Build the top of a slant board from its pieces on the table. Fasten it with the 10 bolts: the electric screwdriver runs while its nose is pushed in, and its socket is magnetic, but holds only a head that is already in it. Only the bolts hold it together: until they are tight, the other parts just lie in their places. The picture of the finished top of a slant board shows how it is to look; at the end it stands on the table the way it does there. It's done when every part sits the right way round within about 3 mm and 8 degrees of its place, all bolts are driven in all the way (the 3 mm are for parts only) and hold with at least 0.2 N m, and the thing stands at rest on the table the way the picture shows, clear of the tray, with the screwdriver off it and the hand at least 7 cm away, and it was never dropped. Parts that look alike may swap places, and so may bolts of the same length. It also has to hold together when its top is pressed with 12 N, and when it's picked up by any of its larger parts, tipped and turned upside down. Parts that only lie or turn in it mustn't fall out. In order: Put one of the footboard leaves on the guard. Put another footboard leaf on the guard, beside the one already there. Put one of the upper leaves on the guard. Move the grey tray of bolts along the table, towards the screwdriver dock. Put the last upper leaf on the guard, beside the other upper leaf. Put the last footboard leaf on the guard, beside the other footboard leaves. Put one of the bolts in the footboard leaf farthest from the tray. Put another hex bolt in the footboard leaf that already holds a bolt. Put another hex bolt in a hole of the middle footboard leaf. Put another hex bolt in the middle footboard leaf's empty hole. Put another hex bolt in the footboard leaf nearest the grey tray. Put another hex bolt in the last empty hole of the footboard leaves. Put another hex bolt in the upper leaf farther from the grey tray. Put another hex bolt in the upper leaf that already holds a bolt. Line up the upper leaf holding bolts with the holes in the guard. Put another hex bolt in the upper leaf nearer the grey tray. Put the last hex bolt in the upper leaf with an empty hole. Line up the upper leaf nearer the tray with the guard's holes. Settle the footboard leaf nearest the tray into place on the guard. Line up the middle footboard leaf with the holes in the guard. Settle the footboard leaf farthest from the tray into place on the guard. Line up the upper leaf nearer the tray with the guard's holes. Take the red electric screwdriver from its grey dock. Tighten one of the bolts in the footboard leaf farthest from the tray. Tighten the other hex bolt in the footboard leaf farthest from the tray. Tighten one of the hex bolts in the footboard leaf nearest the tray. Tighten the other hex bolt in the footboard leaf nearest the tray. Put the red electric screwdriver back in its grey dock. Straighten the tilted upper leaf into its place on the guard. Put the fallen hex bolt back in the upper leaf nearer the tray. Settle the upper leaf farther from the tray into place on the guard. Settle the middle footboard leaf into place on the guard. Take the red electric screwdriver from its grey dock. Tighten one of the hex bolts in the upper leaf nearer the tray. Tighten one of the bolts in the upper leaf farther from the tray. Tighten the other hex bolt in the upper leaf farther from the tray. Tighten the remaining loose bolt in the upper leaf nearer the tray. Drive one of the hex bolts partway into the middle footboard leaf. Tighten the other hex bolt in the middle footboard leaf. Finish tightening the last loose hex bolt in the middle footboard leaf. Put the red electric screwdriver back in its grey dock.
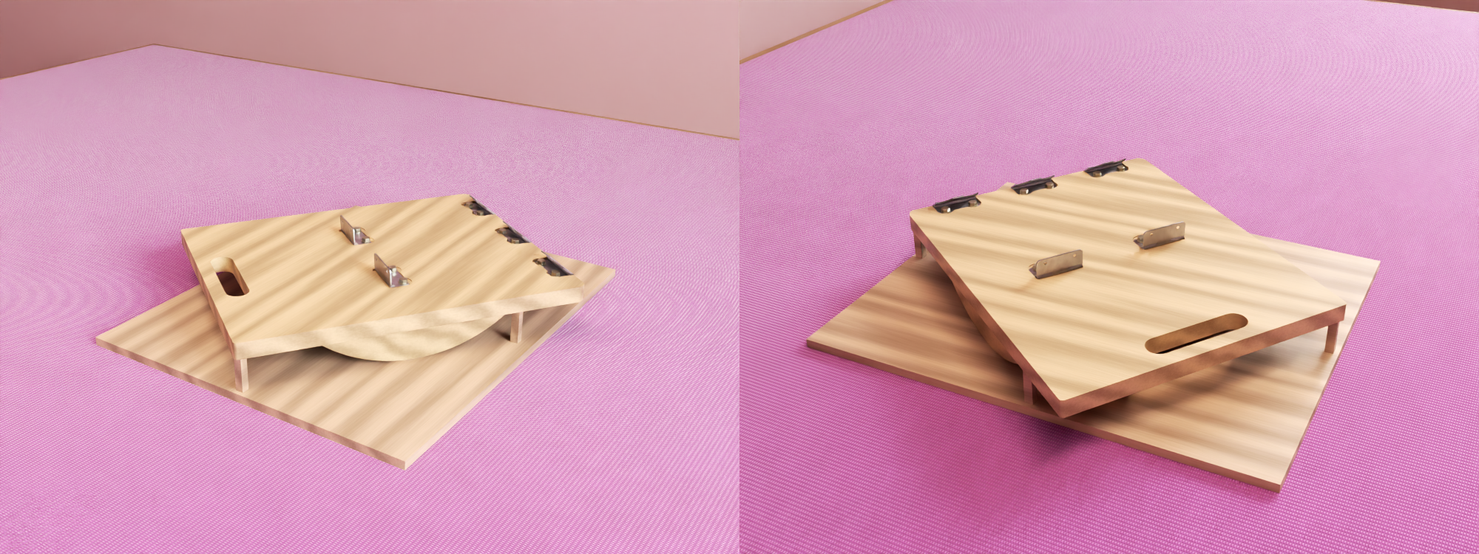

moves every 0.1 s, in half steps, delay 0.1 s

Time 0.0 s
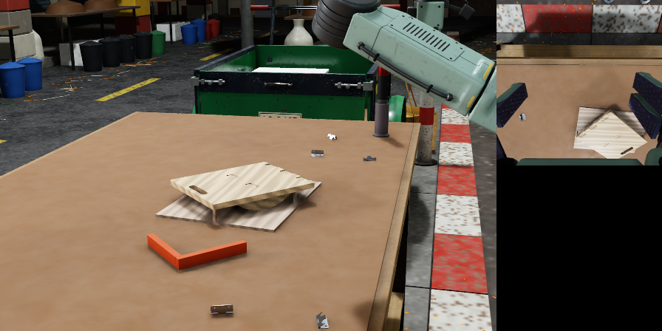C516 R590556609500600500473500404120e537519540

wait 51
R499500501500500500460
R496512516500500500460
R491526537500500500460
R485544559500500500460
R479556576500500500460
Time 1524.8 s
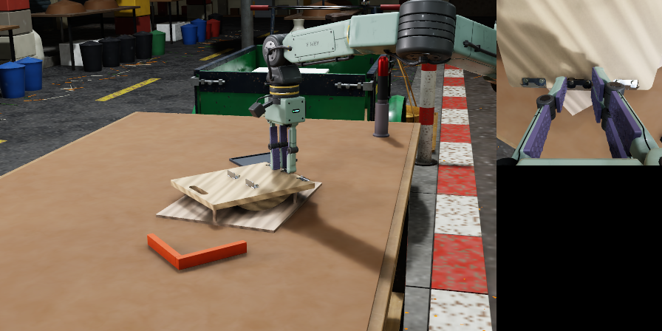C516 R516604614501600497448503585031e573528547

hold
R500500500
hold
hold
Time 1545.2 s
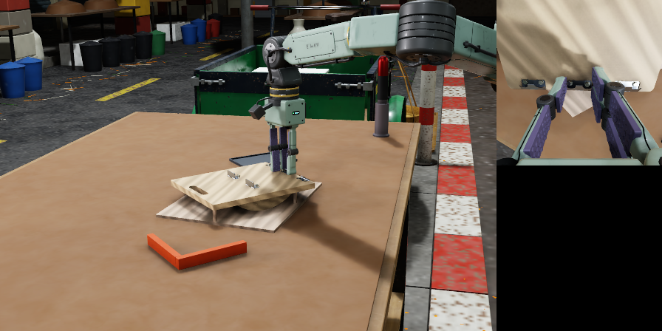C516 R516605614501600497448503585031e572528547

hold
hold
hold
hold
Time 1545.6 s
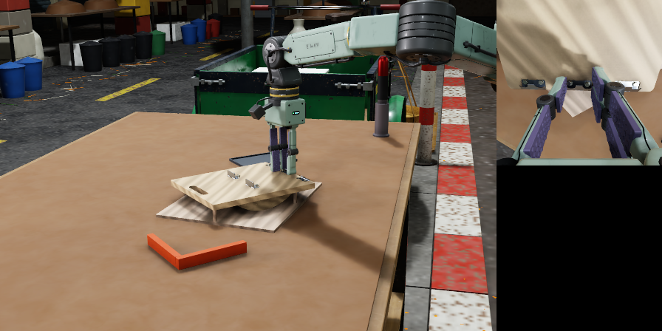C516 R516605614501600497448503585031e572528547

hold
hold
hold
hold
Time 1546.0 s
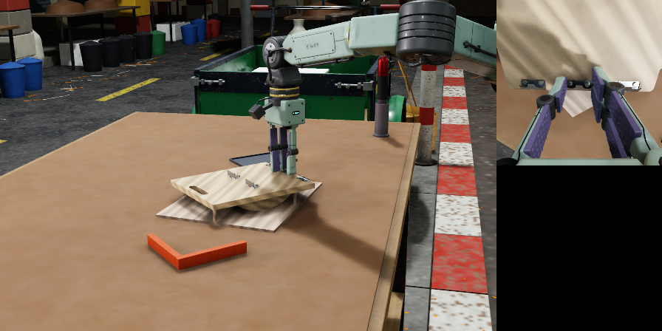C516 R516605614501600497448503585031e572528547

hold
hold
hold
hold
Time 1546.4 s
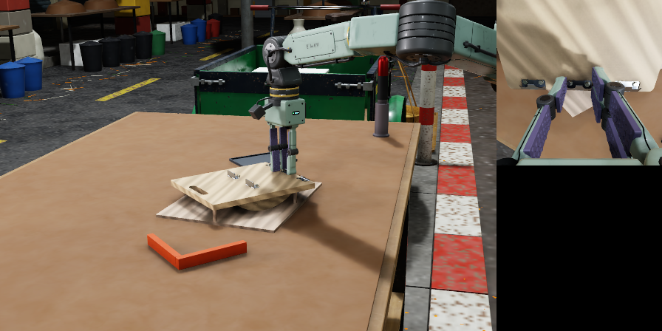C516 R516605614501600497448503585031e572528547

hold
hold
hold
hold
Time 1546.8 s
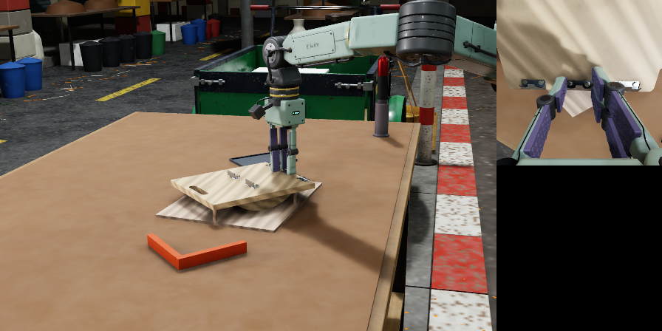C516 R516605614501600497448503585031e572528547

hold
hold
hold
hold
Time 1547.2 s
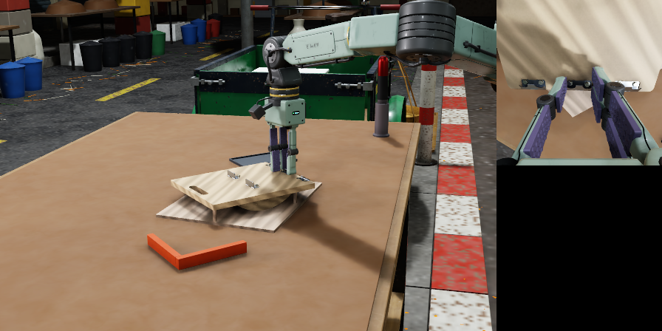C516 R516605614501600497448503585031e572528547

hold
hold
hold
hold
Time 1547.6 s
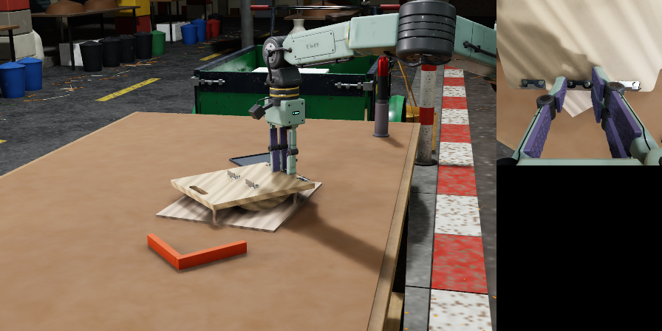C516 R516605614501600497448503585031e572528547

hold
hold
R500500500500500500514
R500500500500500500508
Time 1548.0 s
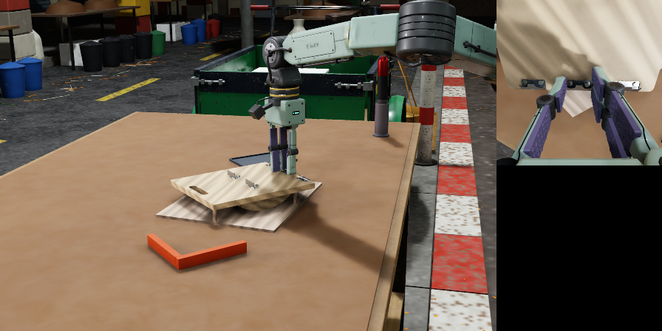C516 R516605614501600497448503585031e572528547

hold
hold
hold
hold
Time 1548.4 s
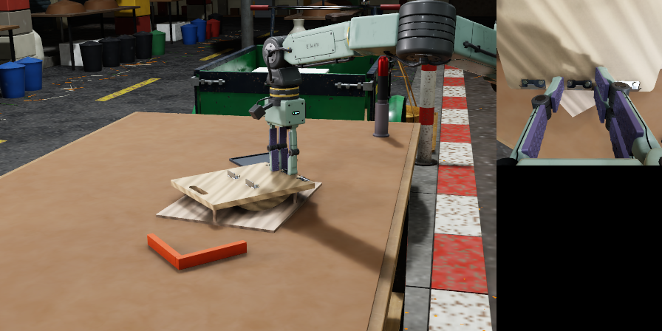C516 R516605614501600497448503585040e572528547

hold
R500496500
R500492500500500500505
R500486500
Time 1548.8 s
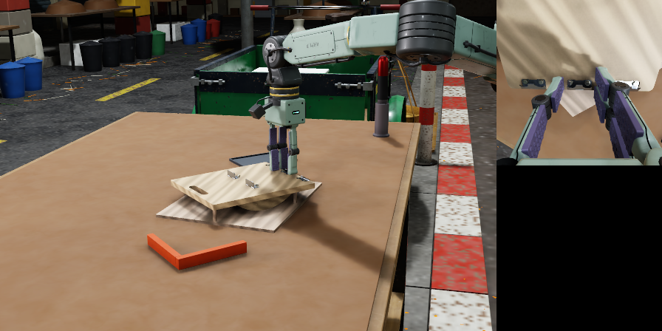C516 R516605614501600497448503585040e573528547

R499482499
hold
R500496500
hold
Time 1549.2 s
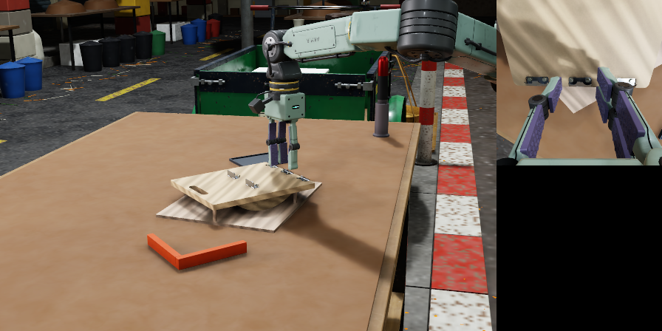C516 R516602613501600497448503585045e573527547

hold
hold
hold
hold
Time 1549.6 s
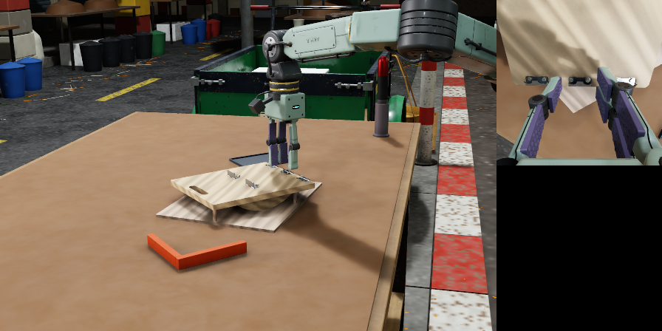C516 R516602613501600497448503585045e573527547

hold
hold
hold
hold
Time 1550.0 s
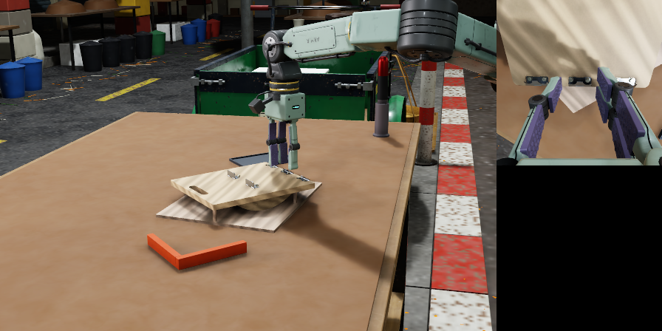C516 R516602613501600497448503585045e573527547

hold
hold
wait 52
R500492500
R501470501
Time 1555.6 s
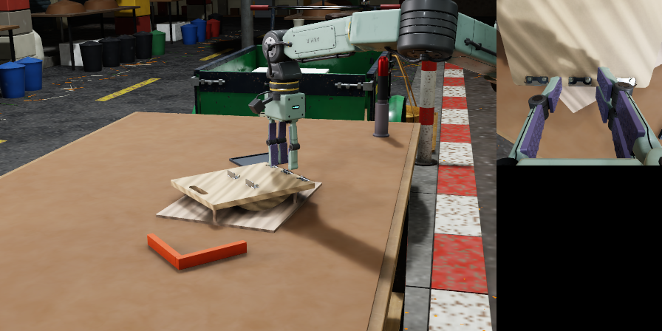C516 R516602613501600497448503585045e573527547

R503450509500504500516
R514440526500510500500e497496506
R528440546500518500500e490504510
R539452566500526500500
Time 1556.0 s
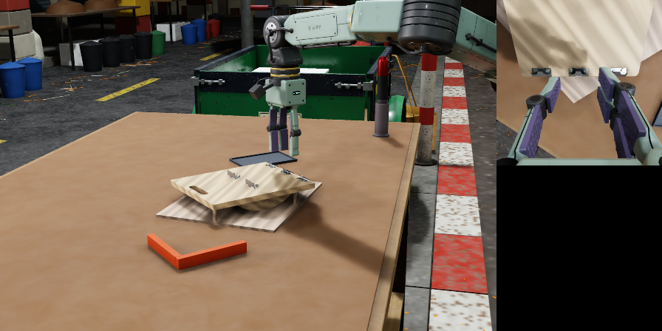C516 R517593616501600497451503587052e574524548

R544462574500530500500
R549466576500532500500
R549466576501532499500
R548466578501532499500
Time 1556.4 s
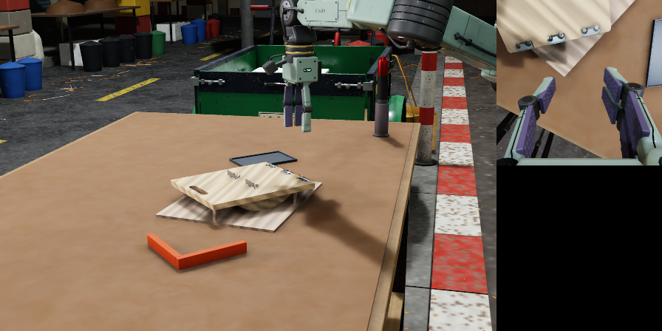C516 R526584630500600497470503595061e570522553

R550466583501530499500e470500546
R550468583501530499500e461522549
R553470583501532499500
R551470581500532500500
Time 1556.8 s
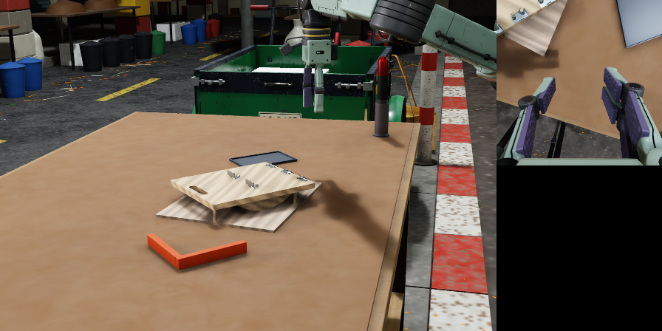C516 R537576648499600498493502600061e564522563

R553468583500530500500e477488568
R553466583501532499500
R551470578501532499500
R549470576503530500500
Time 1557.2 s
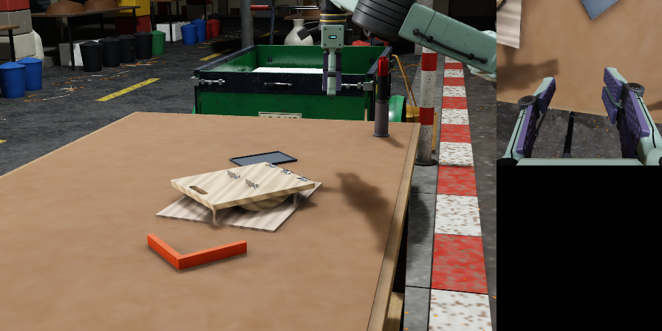C516 R548570665499600498516502599061e559520577

R553470577501532499500
R554470578501532499500
R554472578501532499500
R554468578503532500500
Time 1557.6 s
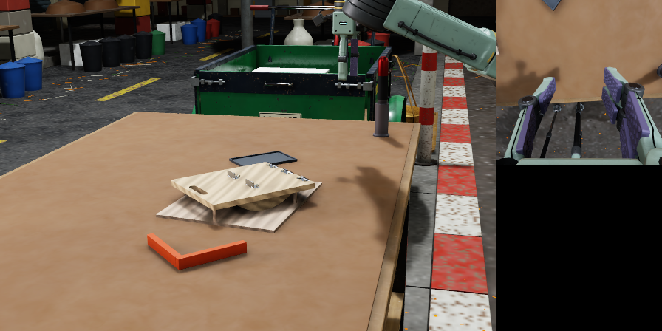C516 R559564681499600499538502593061e557517593

R551466576503530500500
R549468576501528499500
R550472580500526500500
R551480587500522500500
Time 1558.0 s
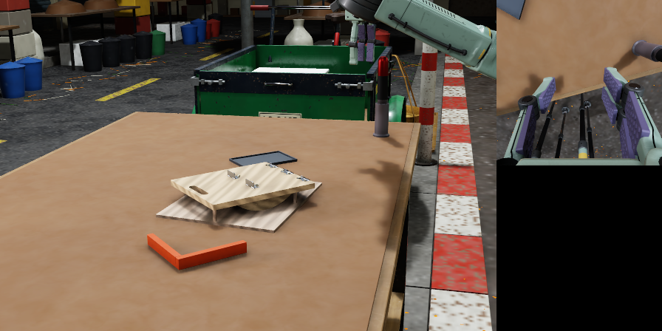C516 R570557697500600500558501582061e558514610

R553484591501516499500e521500596
R554488593503512500500
R555492591
R553496588501502501500
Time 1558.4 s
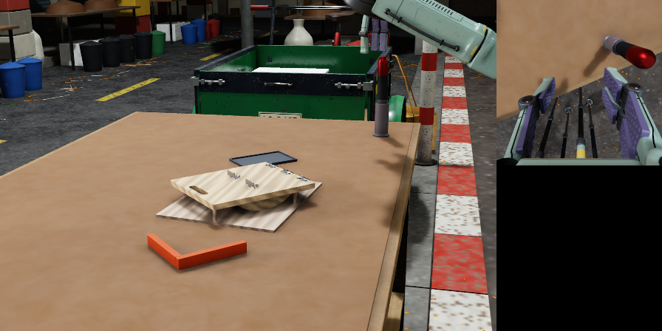C516 R581553716500600499568500573061e563513631

R547498583
R533498563
R521498541
R508500517
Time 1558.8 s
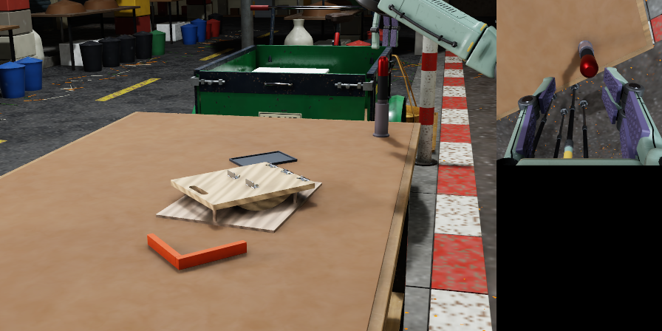C516 R591552733500600499569501573061e572513648

hold
hold
hold
hold
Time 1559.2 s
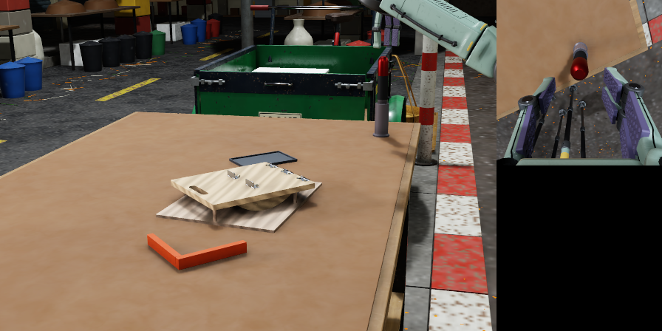C516 R592552735500600500569500573061e573513650

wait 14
R500502500
R499516499
R497534497
R497550500
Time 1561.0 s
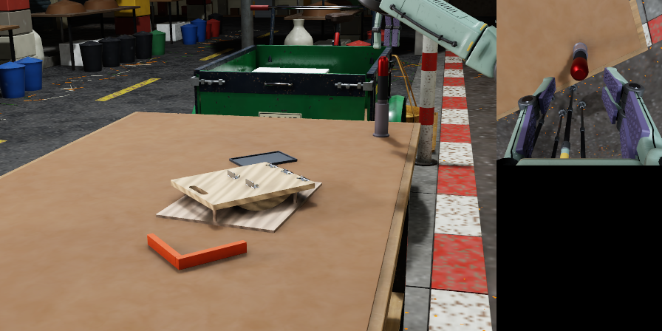C516 R592553735500600500569500573061e573513649

R500560503
R501566504
R500568500
R500568500
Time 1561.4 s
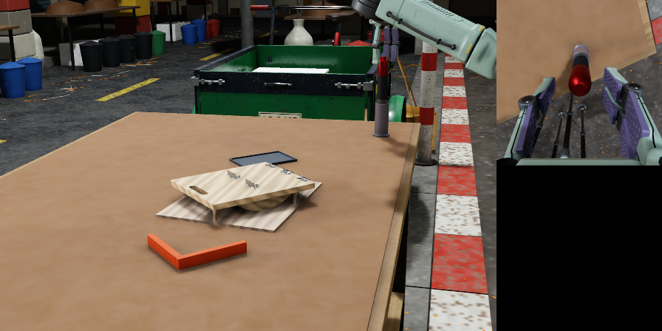C516 R592565735500600500569500573061e570518649

R500566500
R501558499
R500548500
R500526500
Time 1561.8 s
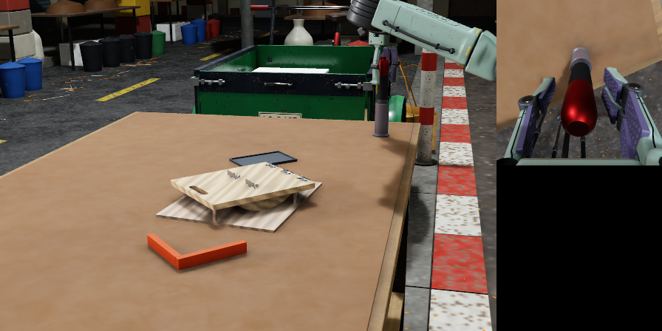C516 R592579735500600500569500573061e567524649

R501508501
R500500500
R500500500500500500460
R500500500500500500460
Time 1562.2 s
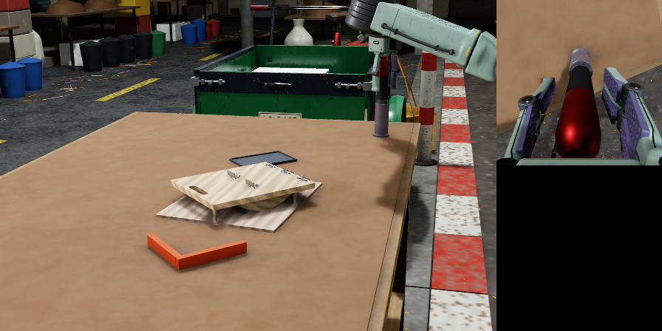C516 R592582735500600500569500573061e566525649

R500500500500500500460
R500500500500500500465
hold
hold
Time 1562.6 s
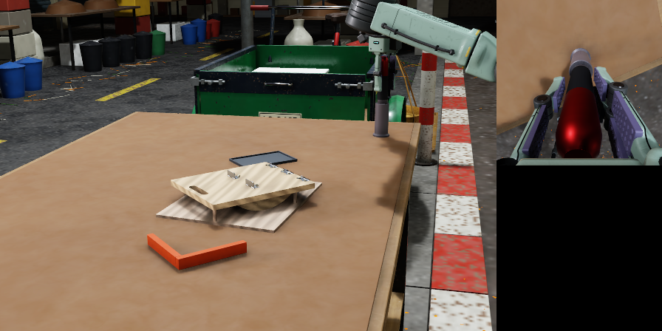C516 R592582735500600500569500573032e566525649

hold
hold
hold
hold
hold
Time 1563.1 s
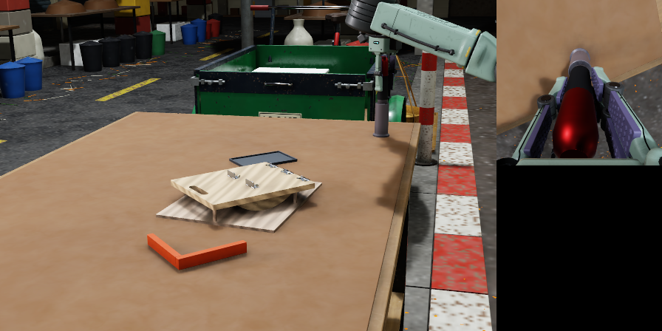C516 R592582736500600500569500573030e566526649

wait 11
R499498499
R499478501
R497454503
R500430503
R501422501
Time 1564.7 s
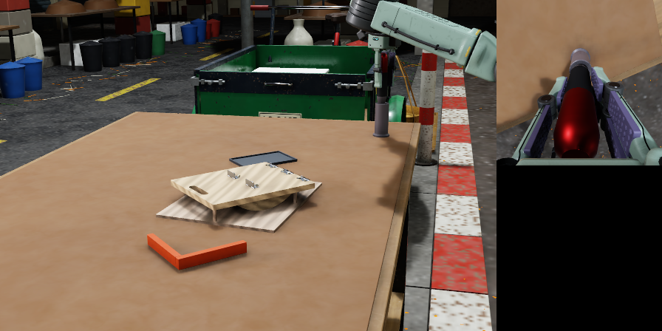C516 R591578736500600500568500573030e567524649

R501420499
R501420496
R483432477
R464450451500498500500
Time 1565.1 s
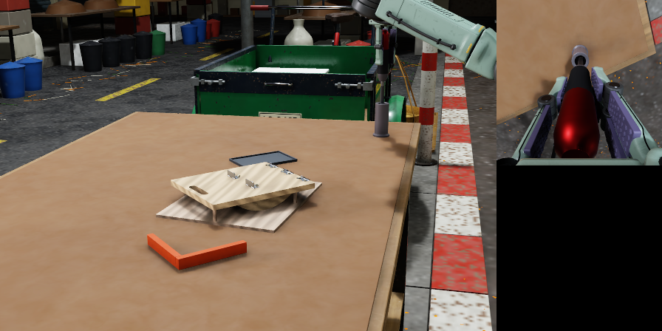C516 R592562735500600500568500573030e571516649

R443472430500492500500
R436488423500486500500e461498420
R435496421499484499500
R436498420499482499500
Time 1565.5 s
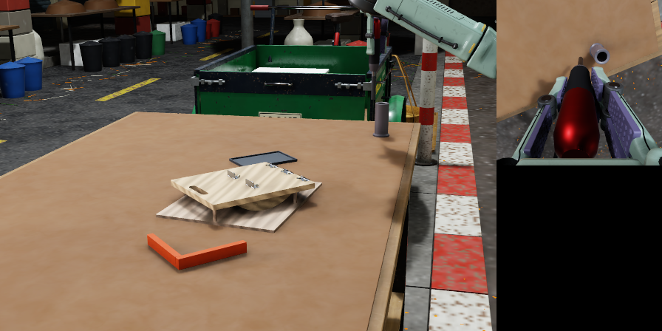C516 R582555723499600501565500576030e565513636

R440498421499482499500
R442500420499482501500
R439502417499482501500
R439502414499484499500
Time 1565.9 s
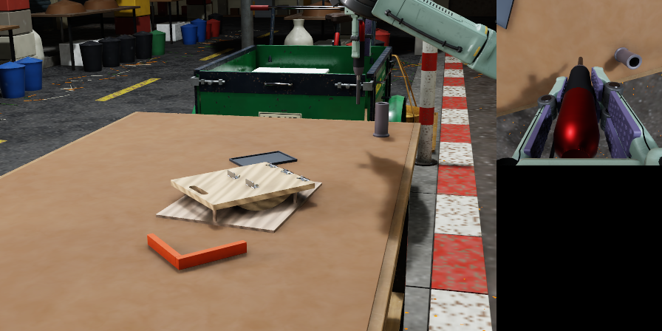C516 R569555706500600500554500584030e559513618

R439502417499484499500
R439504420500482500500
R437502421499482501500
R436500420497482500500
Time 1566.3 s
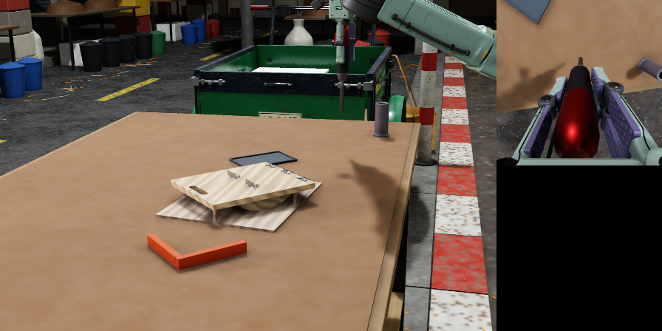C516 R556556689500600501543500590030e558514600

R437498419499484499500
R437498413500482500500e507514429
R440498416500482500500
R442502420499482501500
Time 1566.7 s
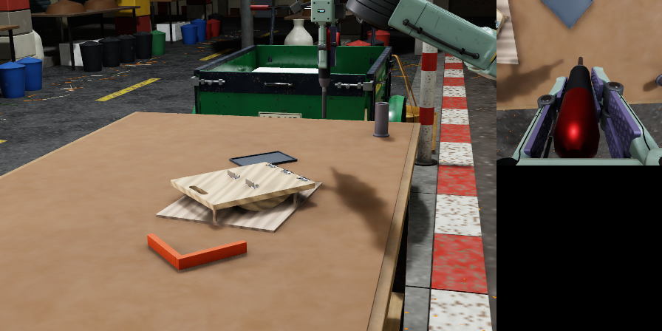C516 R542556671500600500531500595030e559516585

R439502420499484501500
R433500414499482501500
R433496414500482500500
R437492419500484500500
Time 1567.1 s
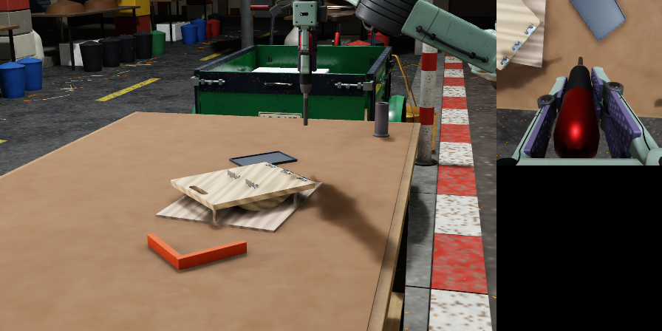C516 R529556653500600500519500598030e562518572

R439494417500484500500
R440500416499482501500
R439504414499482501500
R442504420500484500500
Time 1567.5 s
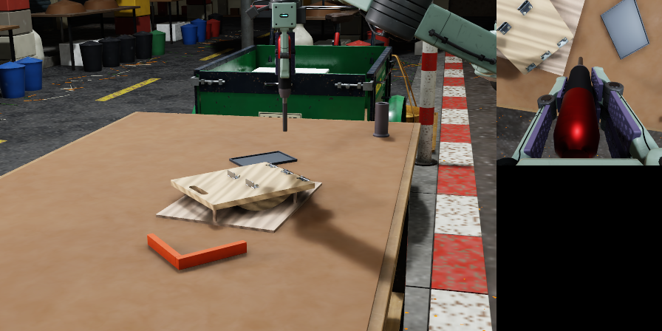C516 R515556636500600500506500600030e565520564

R443518424500488500500
R447532431499492501500
R460536450
R471532464
